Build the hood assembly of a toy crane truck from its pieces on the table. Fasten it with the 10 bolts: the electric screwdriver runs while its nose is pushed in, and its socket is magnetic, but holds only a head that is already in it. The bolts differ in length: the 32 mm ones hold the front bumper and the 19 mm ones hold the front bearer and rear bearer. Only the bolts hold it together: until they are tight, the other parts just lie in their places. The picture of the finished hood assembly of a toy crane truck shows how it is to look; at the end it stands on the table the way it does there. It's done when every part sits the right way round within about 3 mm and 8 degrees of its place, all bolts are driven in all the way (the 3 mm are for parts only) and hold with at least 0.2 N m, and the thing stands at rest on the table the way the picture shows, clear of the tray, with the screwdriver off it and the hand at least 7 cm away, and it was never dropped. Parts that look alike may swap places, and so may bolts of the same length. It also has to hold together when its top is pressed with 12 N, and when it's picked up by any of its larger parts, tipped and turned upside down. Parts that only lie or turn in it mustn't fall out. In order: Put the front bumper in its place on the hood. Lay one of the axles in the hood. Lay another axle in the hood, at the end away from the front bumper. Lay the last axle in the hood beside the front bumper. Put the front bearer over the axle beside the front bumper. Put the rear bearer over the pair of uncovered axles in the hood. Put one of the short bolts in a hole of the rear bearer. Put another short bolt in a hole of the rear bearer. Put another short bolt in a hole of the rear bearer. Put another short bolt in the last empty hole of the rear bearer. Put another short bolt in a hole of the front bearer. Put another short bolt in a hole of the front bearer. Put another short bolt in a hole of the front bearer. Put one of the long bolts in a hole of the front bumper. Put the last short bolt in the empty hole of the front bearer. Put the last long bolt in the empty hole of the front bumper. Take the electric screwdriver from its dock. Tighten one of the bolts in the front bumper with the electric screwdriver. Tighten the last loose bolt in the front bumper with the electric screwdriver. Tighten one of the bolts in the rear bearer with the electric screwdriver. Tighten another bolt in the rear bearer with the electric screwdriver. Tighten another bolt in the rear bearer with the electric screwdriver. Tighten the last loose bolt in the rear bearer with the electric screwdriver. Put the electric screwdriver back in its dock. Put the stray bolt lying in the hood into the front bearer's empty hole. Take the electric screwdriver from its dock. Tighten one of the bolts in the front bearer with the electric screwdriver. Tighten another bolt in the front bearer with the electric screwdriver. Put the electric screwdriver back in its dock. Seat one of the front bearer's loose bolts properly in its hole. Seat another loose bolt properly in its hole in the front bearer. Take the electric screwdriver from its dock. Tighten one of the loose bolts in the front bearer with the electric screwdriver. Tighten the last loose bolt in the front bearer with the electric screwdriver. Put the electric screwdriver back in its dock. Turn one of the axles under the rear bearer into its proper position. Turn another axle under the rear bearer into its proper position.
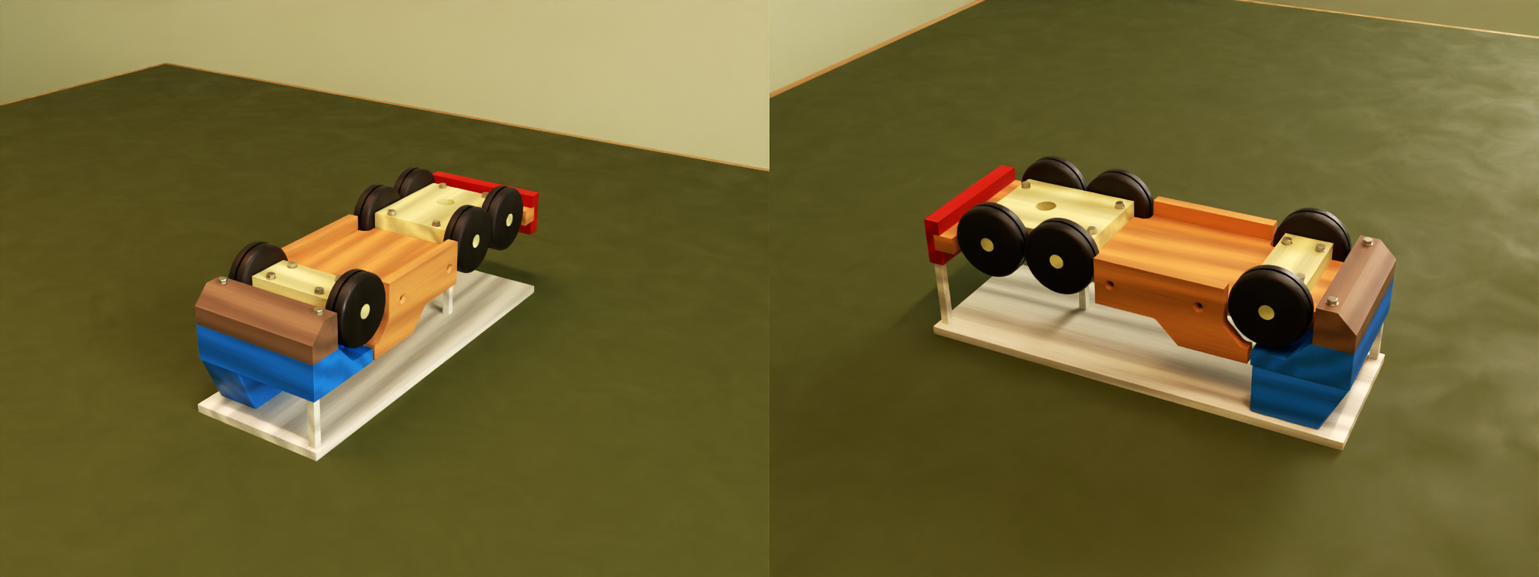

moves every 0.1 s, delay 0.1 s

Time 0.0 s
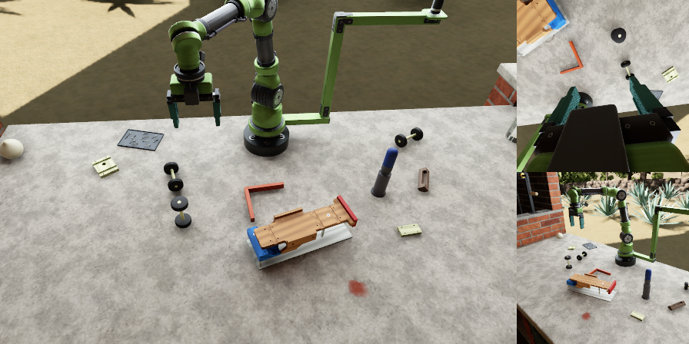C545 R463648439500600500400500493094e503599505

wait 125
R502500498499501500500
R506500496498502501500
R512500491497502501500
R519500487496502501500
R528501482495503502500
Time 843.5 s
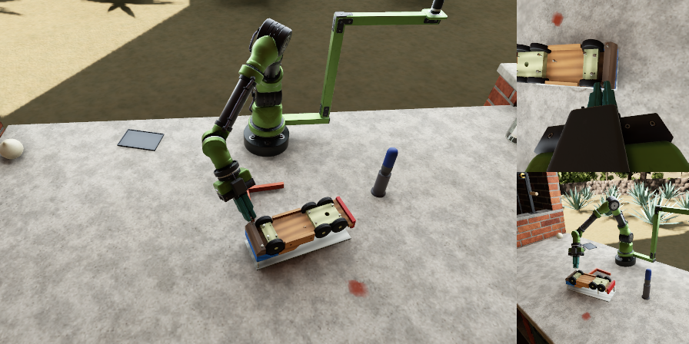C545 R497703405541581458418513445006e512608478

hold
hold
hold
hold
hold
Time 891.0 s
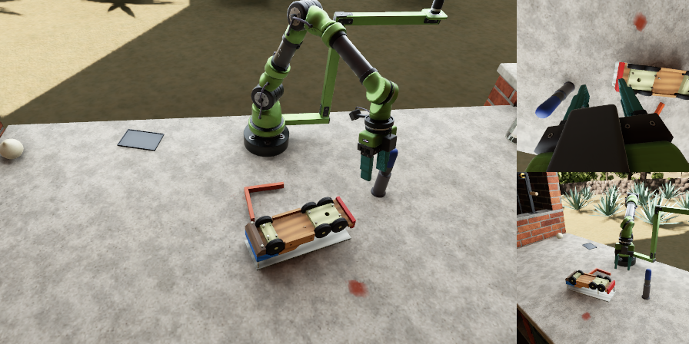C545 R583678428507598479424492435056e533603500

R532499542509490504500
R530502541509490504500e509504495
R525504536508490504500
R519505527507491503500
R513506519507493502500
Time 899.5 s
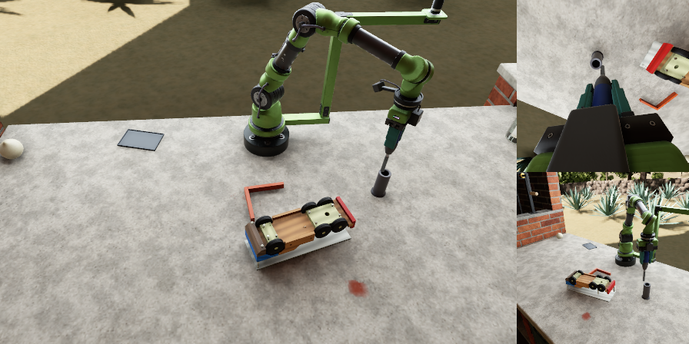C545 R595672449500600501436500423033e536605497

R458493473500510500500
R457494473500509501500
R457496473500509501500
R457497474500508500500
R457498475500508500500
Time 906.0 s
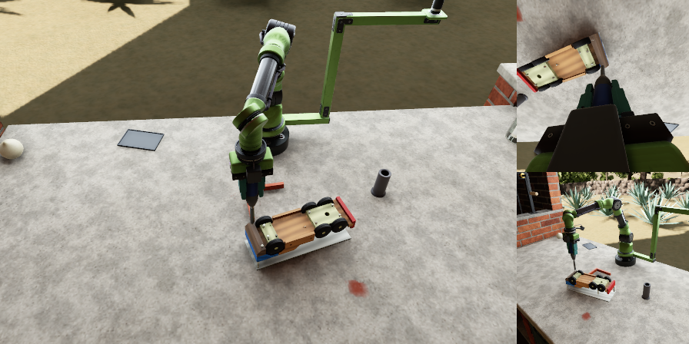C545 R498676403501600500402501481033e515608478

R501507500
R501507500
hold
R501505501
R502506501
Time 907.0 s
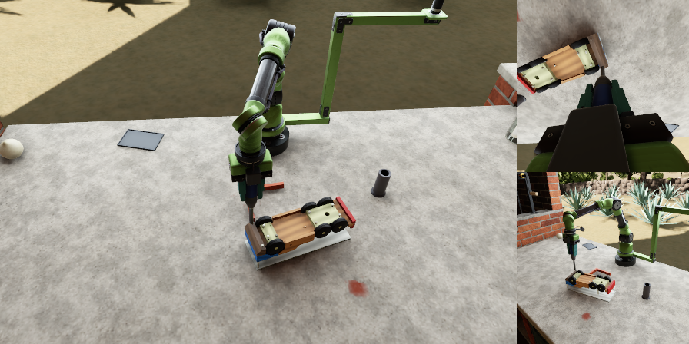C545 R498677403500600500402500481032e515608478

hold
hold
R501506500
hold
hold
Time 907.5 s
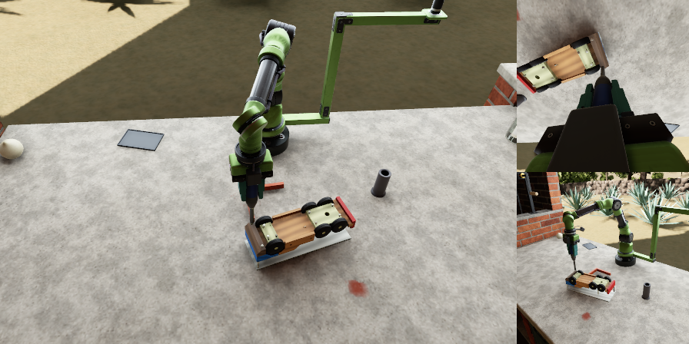C545 R498677403500600500402500481032e515609478

R500505501
R500506501
hold
R500506500
hold
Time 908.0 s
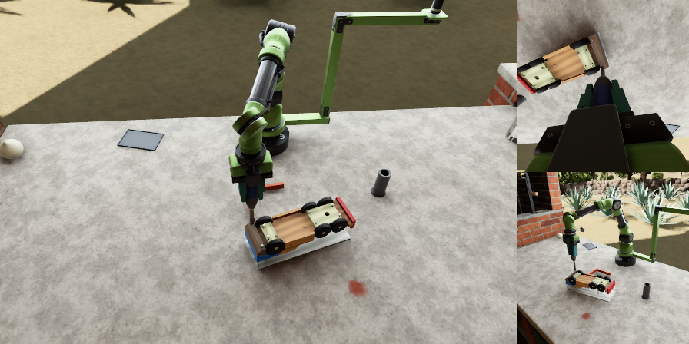C545 R498678403501600500402501481032e515609478

hold
R500507501
hold
hold
hold
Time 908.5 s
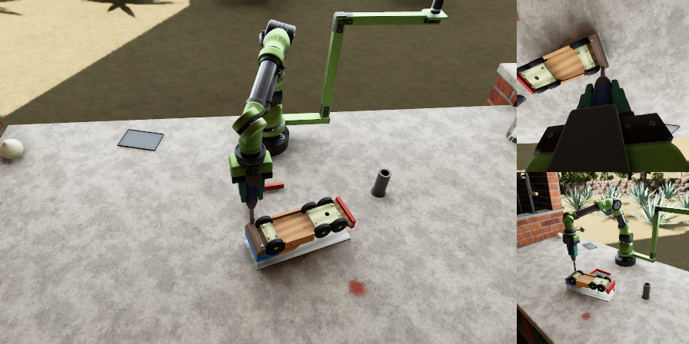C545 R498678403501600500402501481032e515609478

R500506500
hold
hold
hold
hold
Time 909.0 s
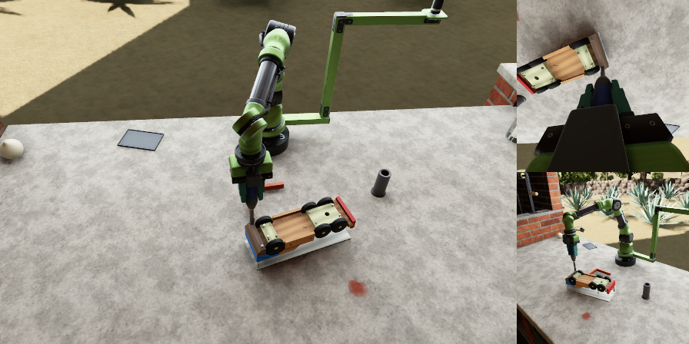C545 R498678403501600500402501481032e515609478

Re485498502
hold
R500505501
hold
hold
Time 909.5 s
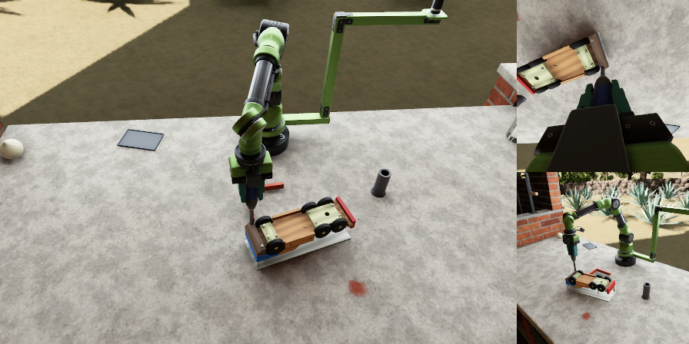C545 R498678403501600500402501481032e511608478

R500506500
hold
R500506500
R500507501
hold
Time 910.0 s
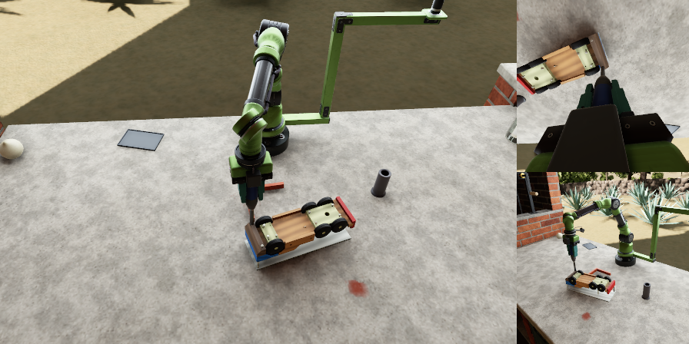C545 R498678403501600500402501481032e511608478

hold
hold
hold
hold
R500507500
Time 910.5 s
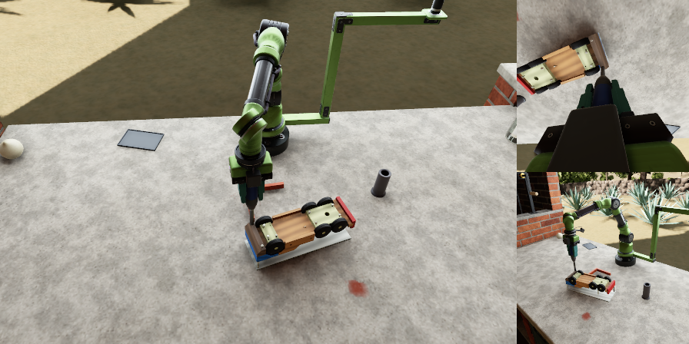C545 R498679403501600500402501481032e511608478

hold
hold
hold
R501507501
hold
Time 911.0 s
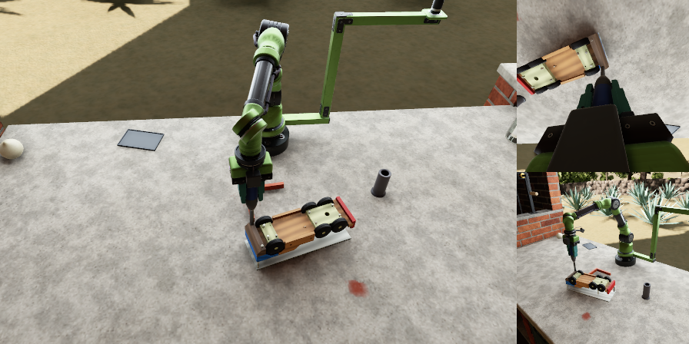C545 R498679403501600500402501481032e511608478

hold
R500507500
hold
hold
R500507501
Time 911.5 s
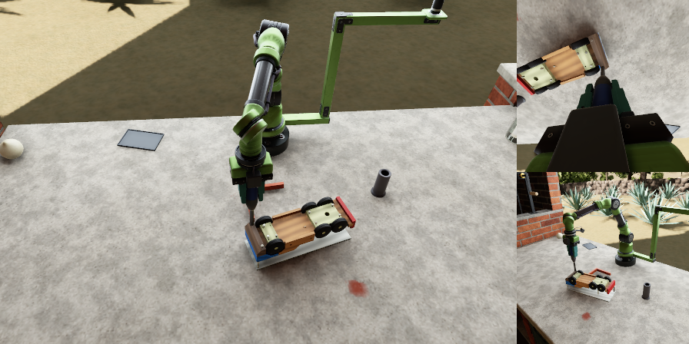C545 R498679403500600500402501481032e511608478

hold
hold
hold
hold
hold
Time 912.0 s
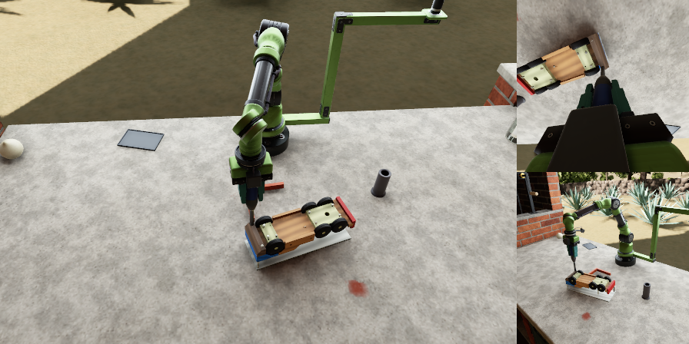C545 R498679403501600500402501481032e511608478

hold
hold
hold
Re493500500
hold
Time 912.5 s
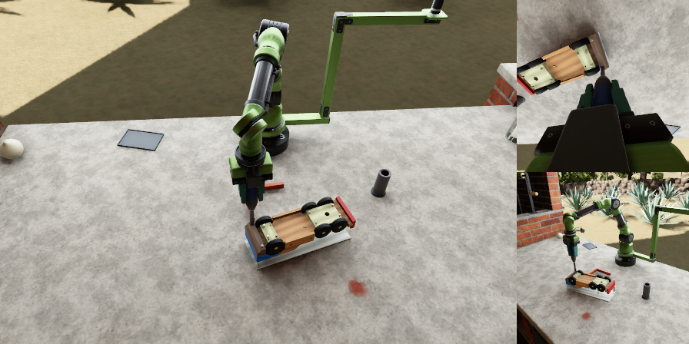C545 R498679403501600500402501481032e511608478

R500504500
R500501500
R500499500500498500500
R500498501500496500500
R500497500
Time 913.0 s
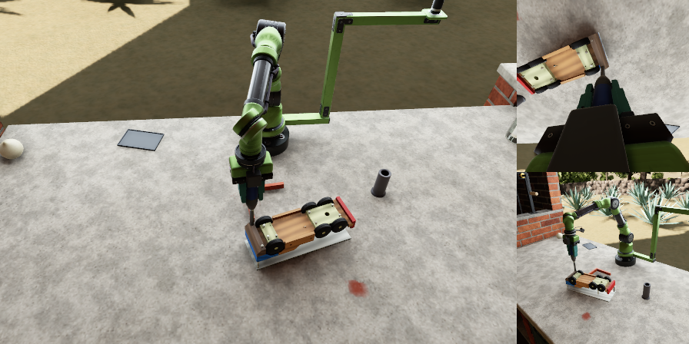C545 R498678403501600500402501479032e509608479

R500497500
R500496500500502500500
R500495500500505500500
R500495500500502500500
R500497500500497500500
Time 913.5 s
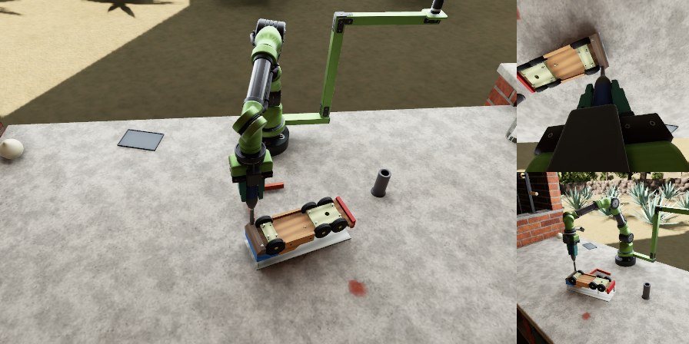C545 R498677403501600500402501481032e509608479

R500498500500496500500
hold
hold
hold
hold
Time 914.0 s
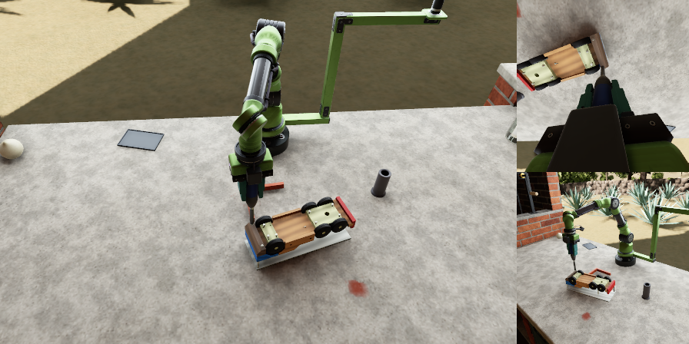C545 R498676403501600500403501477032e509608479

hold
hold
hold
hold
hold
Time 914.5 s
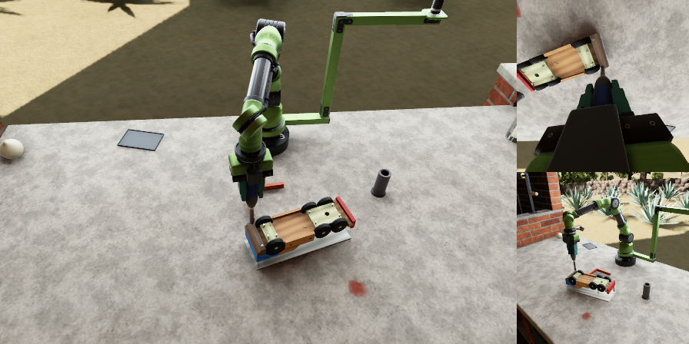C545 R498676403501600500403501477032e509608479

hold
hold
hold
hold
hold
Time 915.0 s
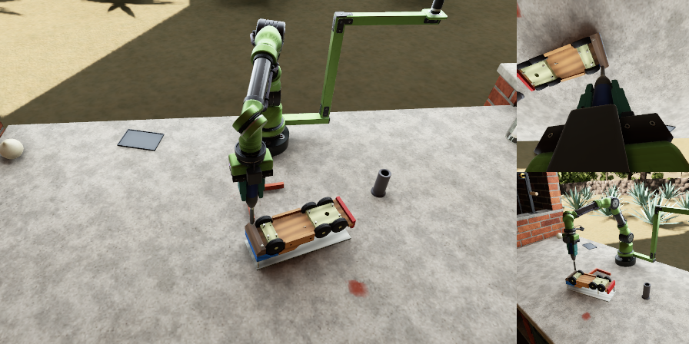C545 R498676403501600500403501477032e509608479

hold
hold
hold
hold
hold
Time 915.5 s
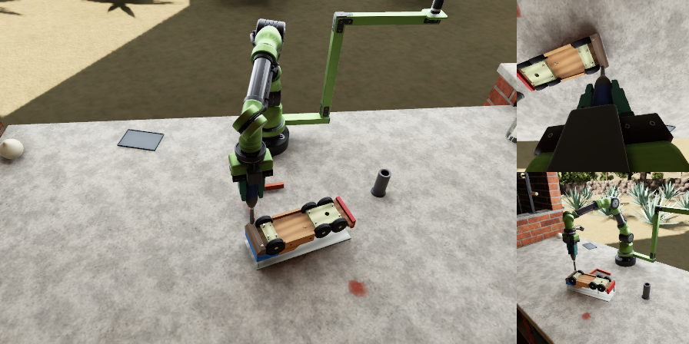C545 R498676403501600500403501477032e509608479

hold
R500495501500501500500
R501492500499502500500
R504491492499503500500
R508493482
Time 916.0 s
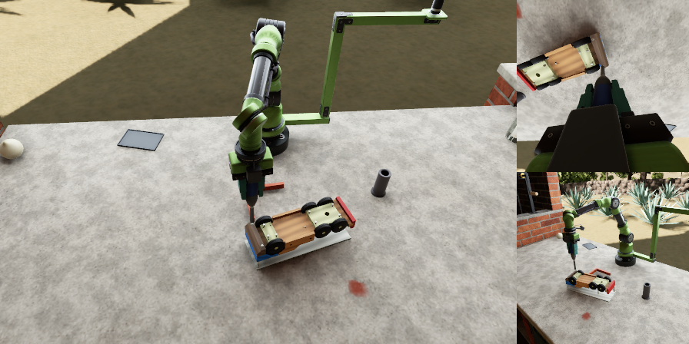C545 R498675403501600500402501479032e509607480

R511496473500501500500
R512498468
R512499470
R510500474
R506503483
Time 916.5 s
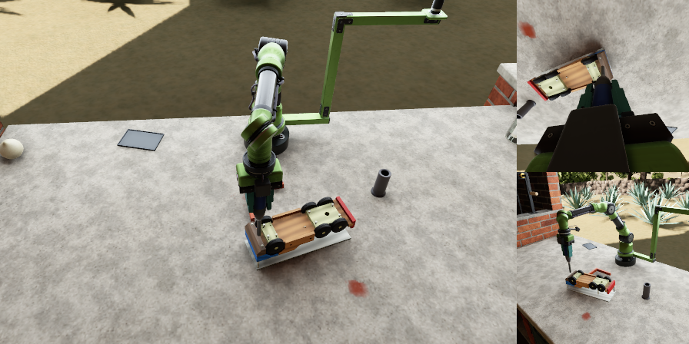C545 R504673388501600500402501481032e511618465

R503505492
R501503497
hold
hold
hold
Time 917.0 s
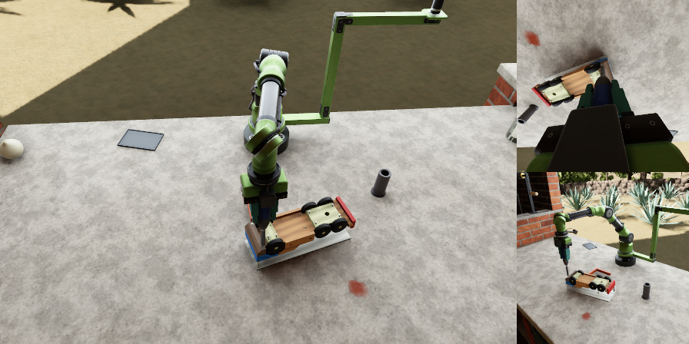C545 R505675385501600499402500481032e511620463

hold
hold
hold
hold
hold
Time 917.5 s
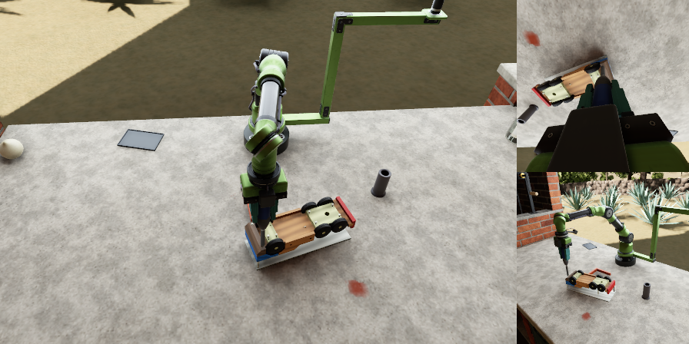C545 R505675385501600499402500481032e511620463

hold
hold
hold
hold
hold
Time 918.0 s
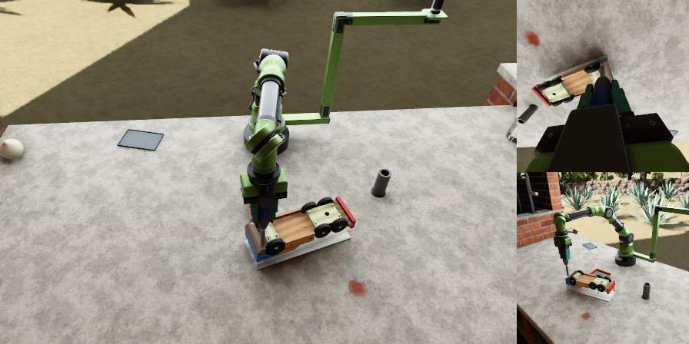C545 R505675385501600499402500481032e511620463

hold
hold
hold
hold
hold
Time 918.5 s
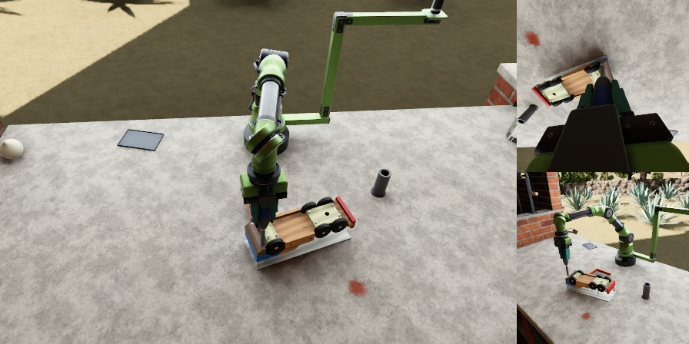C545 R505675385501600499402500481032e511620463

hold
hold
R500501500
R500503500
R499505500
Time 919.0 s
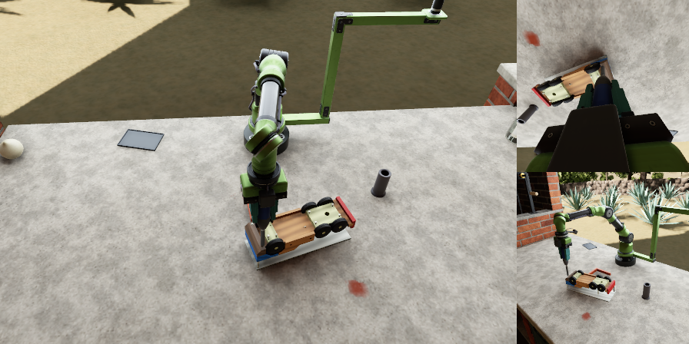C545 R505675385501600499402500481032e511620463

R499505500
R500506500
R500508500
hold
R500506500
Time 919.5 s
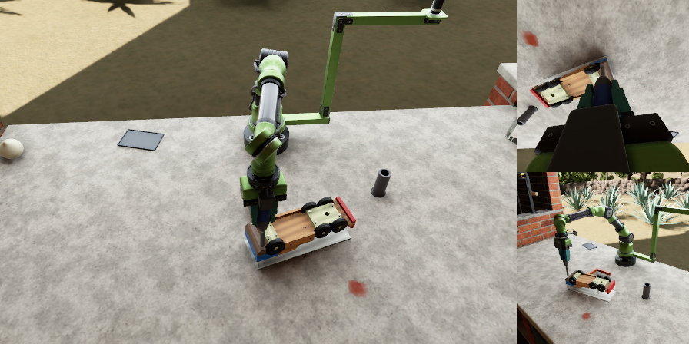C545 R505677385501600499402500481032e511620463

hold
R500505500
R500505500
R500506500
R500506500
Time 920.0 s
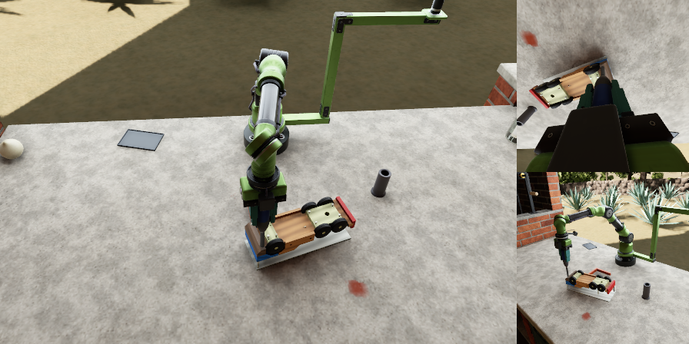C545 R505677385501600499402500481032e511619463

R500506500
R500506500
R500506500
R500506500
R500507500
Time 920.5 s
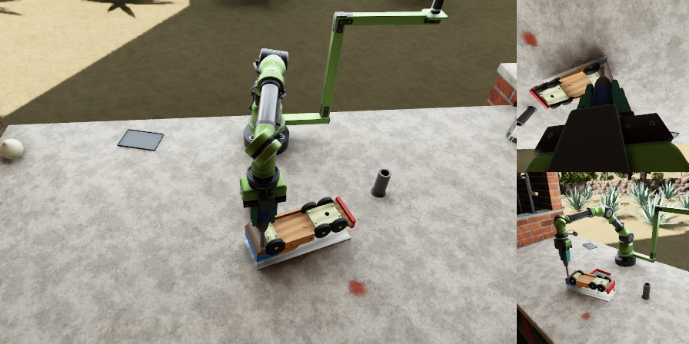C545 R505678385501600499402501481032e511619463

hold
hold
hold
hold
hold
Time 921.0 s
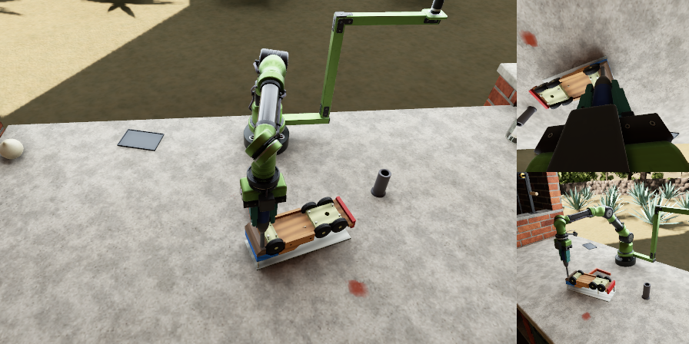C545 R505678385501600499402500481032e511620463

hold
R500507500
hold
hold
hold
